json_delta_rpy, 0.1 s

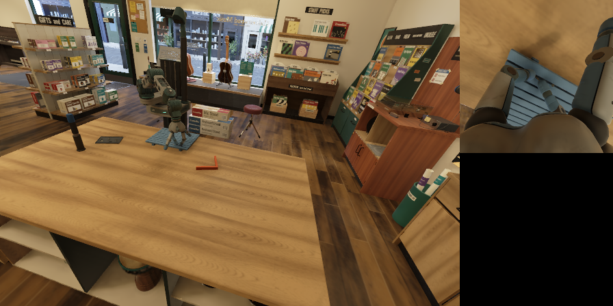R 522 396 44, 2 9 -100, -24 -97 -9, 13, tips 0 -16 158, 124 0 138, 0 16 157, -124 0 138. Base. Camera 1580 959 695, -84 -16 -51, -24 96 10

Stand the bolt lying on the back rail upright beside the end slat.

{"arm": {"grip": 0.05}}
